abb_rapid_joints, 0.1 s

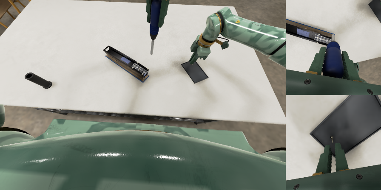R joints 89 42 -90 83 -128 96 104, 572 -259 41, 0 0 -100, -100 2 0, 10. L joints 122 6 -92 77 147 -116 79, 511 -15 287, 0 0 -100, -50 -86 0, 32. Torso joints 242. Base. Camera 164 3 490, 36 2 -93, 7 -100 0
T_ROB_R: MoveAbsJ [89.1,41.6,-90.2,82.8,-127.8,95.8,104.3], vmax, fine, tool0;
T_ROB_R: g_MoveTo 9.6;
T_ROB_L: MoveAbsJ [121.7,6.2,-92.2,76.8,147.4,-115.6,79.4], vmax, fine, tool0;
T_ROB_L: g_MoveTo 32.4;
Set_torso [242.3];
Set_base [0.0,0.0,0.0];

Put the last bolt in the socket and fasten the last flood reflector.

T_ROB_R: MoveAbsJ [88.2,41.4,-90.0,82.0,-127.9,95.1,105.2], vmax, fine, tool0;
T_ROB_R: g_MoveTo 9.8;
T_ROB_L: MoveAbsJ [121.8,6.2,-92.1,76.8,147.5,-115.7,79.4], vmax, fine, tool0;
T_ROB_L: g_MoveTo 0.5;
